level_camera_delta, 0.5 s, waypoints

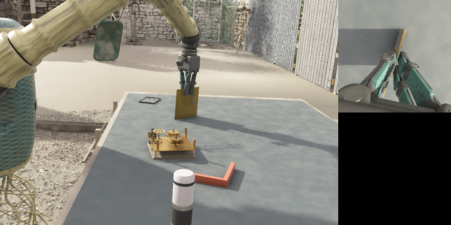R 90 310 1527, 0 100 0, -64 0 76, 8. Camera 428, 1 26 97, 100 -5 0

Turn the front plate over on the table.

R500498500500500501492
